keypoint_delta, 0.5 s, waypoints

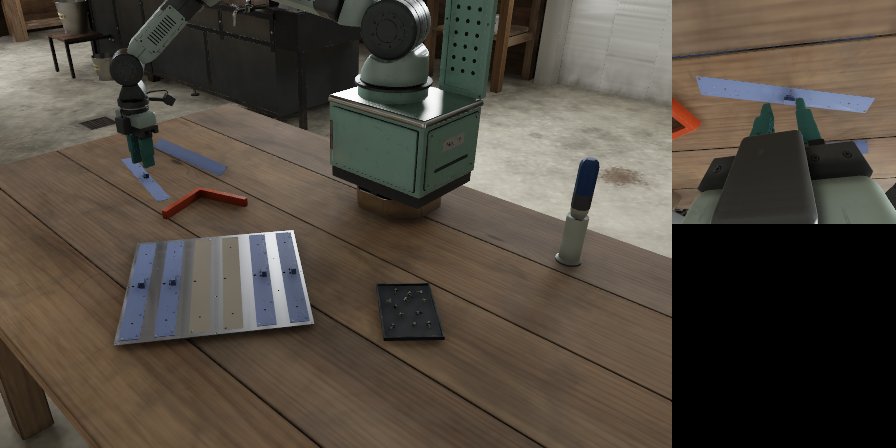R -466 558 1331, 0 100 0, -78 0 63, 34. Camera 609, 0 48 88, 100 0 0

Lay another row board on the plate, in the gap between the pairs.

R498500506489500489511500511
